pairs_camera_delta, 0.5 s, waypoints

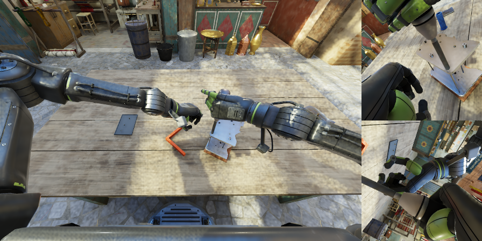R 115 -70 448, -16 -53 83, -98 14 -10, 0, tips 15 43 122, 21 49 125, 4 44 121, -12 47 122, -27 89 109. L 51 24 538, 21 66 72, -77 57 -30, 4, tips 17 -33 107, 18 -61 108, 7 -43 74, -10 -40 66, -21 -39 60. Base. Head 0 50. Camera 582, 0 -64 -77

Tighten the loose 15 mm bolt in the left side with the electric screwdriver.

R: position x=+2 y=+6 z=+4 rotation rx=-2.0 ry=+0.1 rz=-0.4 thumb thumb_x=+7 thumb_y=+22 thumb_z=-9 index index_x=-3 index_y=-26 index_z=-15 middle middle_x=+0 middle_y=-1 middle_z=-1 ring ring_x=+0 ring_y=+0 ring_z=+0 little little_x=+0 little_y=+0 little_z=+0 | L: position x=+0 y=+0 z=+0 thumb thumb_x=+0 thumb_y=+0 thumb_z=+0 index index_x=+0 index_y=+0 index_z=+0 middle middle_x=+0 middle_y=+0 middle_z=+0 ring ring_x=+0 ring_y=+0 ring_z=-1 little little_x=+0 little_y=+0 little_z=+0 | base forward=+0 left=+0 turn_left=+0.0
